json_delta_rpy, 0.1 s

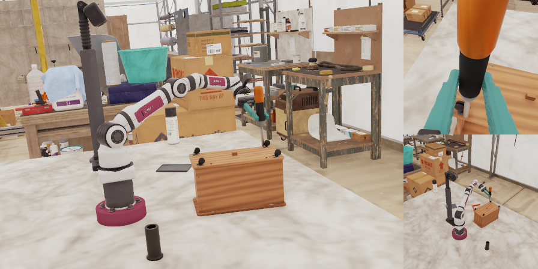R 534 2 285, 9 -90 -42, -100 -9 -2, 29. Camera -60 -1504 608, 23 95 -22, 96 -25 -8

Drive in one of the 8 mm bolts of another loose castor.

{"arm": {"position": {"x": -0.6, "y": 0.0, "z": -0.3}, "grip": 0.01}}
